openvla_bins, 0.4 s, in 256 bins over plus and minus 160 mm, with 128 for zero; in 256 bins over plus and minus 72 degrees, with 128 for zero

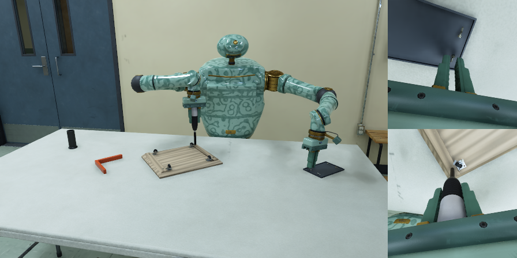R 4 -43 1513, 3 95 31, -98 8 -17, 31. L 507 155 1284, -8 97 24, -84 7 -54, 11. Base. Camera 578, -2 -95 -30

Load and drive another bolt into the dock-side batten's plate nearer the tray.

128 129 129 128 128 128 2 128 135 130 128 128 128 25 128 128 128
